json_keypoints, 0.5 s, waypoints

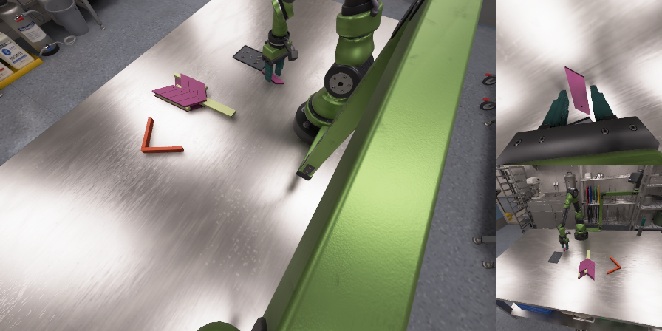R 246 -127 778, 0 0 -100, 33 94 0, 42. Camera 11 450 1282, 21 -34 -92, -85 -52 0
{"arm": {"points": [246.3, -126.5, 897.9, 235.8, -156.0, 777.9, 256.5, -97.3, 777.8]}}

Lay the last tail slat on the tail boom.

{"arm": {"points": [246.1, -126.5, 896.9, 238.4, -148.4, 776.9, 253.9, -104.8, 776.8]}}
